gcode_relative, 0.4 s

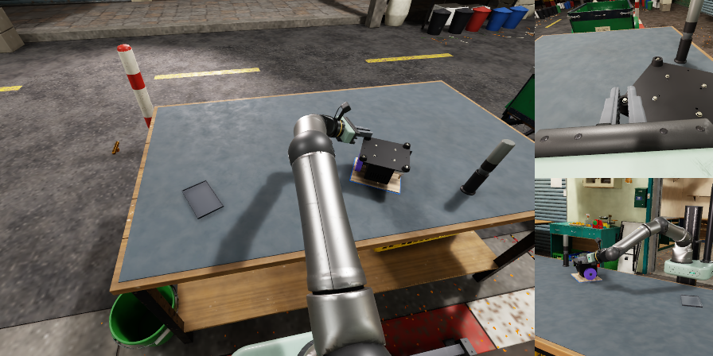R 710 -374 138, 0 -96 -27, -100 -1 2, 10. Base. Camera 12 135 691, 69 -13 -71, -18 -98 0

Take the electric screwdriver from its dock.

G91 G1 X0.0 Y0.0 Z2.9
